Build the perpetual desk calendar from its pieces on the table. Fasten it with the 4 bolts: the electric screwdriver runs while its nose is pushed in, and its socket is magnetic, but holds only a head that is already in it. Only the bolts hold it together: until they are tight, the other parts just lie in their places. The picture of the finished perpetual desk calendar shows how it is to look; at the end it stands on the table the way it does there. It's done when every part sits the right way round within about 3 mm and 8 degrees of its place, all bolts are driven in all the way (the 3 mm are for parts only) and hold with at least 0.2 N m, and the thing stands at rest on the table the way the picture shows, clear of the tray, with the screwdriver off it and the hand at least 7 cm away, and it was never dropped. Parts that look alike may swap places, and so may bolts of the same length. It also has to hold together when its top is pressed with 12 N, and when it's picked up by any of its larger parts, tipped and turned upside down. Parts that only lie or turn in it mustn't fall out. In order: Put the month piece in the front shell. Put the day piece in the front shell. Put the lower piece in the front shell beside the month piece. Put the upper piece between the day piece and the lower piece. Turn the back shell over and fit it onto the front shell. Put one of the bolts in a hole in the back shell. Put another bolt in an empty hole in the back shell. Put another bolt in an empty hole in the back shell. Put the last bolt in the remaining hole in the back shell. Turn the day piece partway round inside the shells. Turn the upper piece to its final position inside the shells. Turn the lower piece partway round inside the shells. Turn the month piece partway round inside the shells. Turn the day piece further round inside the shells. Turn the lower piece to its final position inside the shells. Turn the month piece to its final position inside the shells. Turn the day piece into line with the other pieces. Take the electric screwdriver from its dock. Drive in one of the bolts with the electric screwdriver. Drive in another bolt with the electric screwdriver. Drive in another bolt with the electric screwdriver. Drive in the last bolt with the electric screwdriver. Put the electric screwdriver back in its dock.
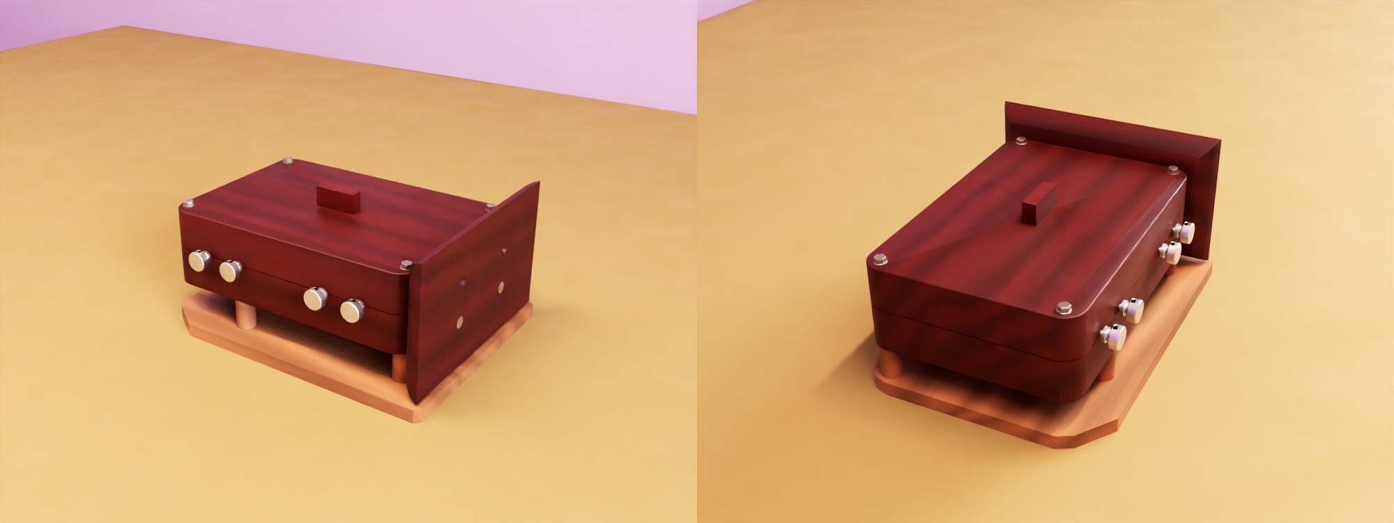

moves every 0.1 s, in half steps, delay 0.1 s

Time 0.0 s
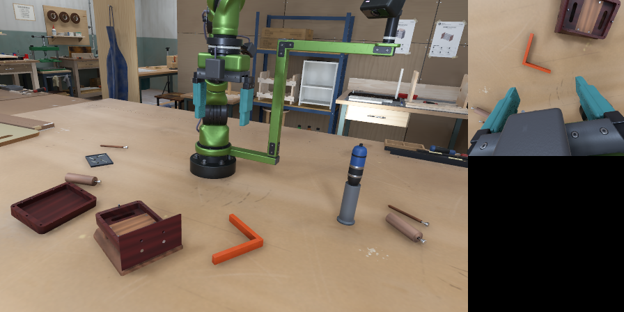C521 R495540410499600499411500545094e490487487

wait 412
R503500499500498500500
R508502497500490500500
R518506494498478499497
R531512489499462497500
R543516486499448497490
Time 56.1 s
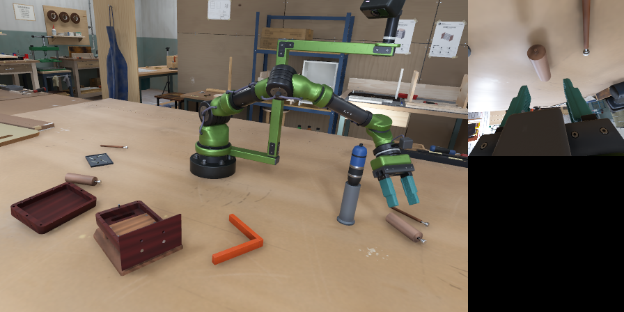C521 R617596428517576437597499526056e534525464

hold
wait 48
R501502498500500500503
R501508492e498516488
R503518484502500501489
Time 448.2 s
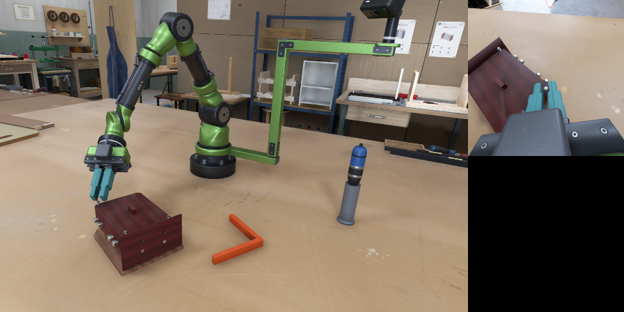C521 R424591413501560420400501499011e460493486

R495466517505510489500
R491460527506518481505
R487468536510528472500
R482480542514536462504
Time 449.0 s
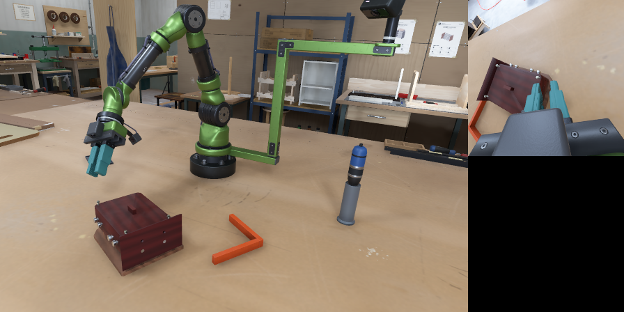C521 R419581427497570429414534538016e468486496

R478500547513552460504
R478500547512554462505
R478498547511556463500
R478498547510556465507
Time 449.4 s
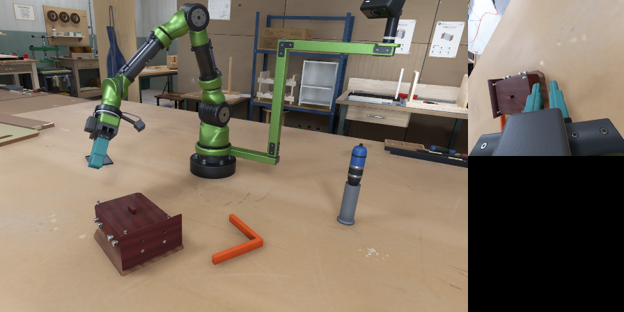C521 R414581437493578438449550569015e471485499

R478498547508556466500
R478498547507558468500
R478496547509560469500
R478496547508560471504
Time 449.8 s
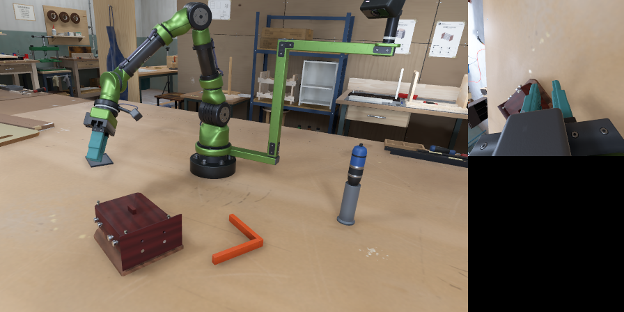C521 R409580448488584447496553585022e473484501

R476498546506562474500
R476500546506562476500
R477498549506562476500
R477498549505564478503e506500492
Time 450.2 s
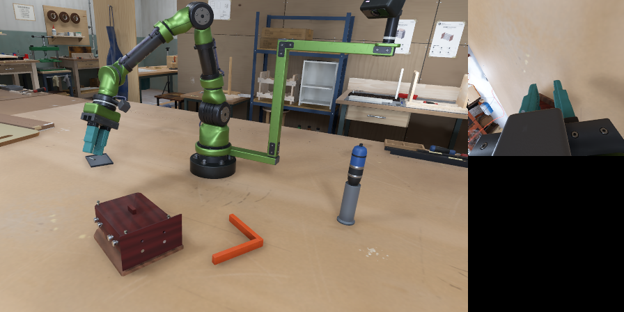C521 R404580458483589458544545578026e474484502

R478500547503564482500
R480502548503564484500
R476506551502566486500
R475510548501566487500
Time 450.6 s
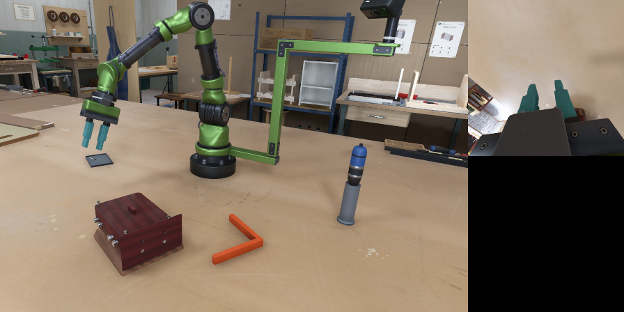C521 R399580469479593469581534548029e475484501

R478516547500566489500
R478520547499566491500
R478522547499566493500
R478520547498566495500
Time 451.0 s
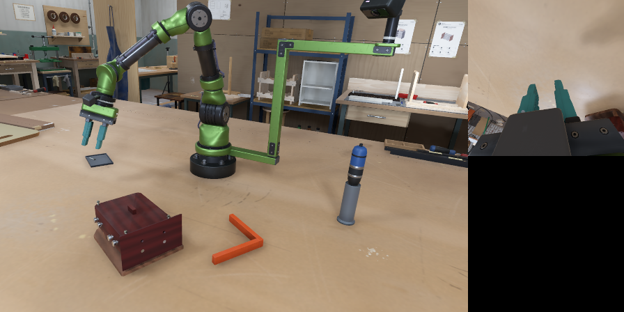C521 R394583479474595480596527503029e473485496

R477520549497566497500
R477520549498566499500
R479520550497566501500
R479520550495566502500
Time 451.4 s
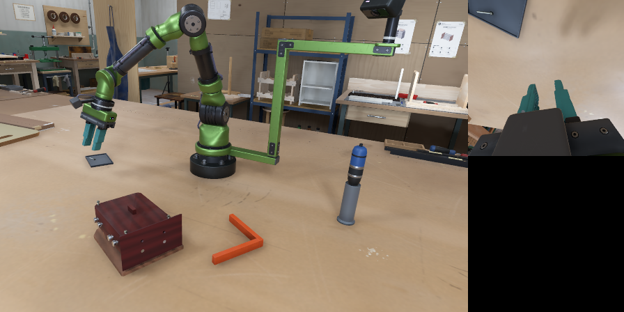C521 R389587490470595492587524456029e470489488

R477520549494566504500
R478520547494566508500
R478520547495564511500
R480520548493564510500
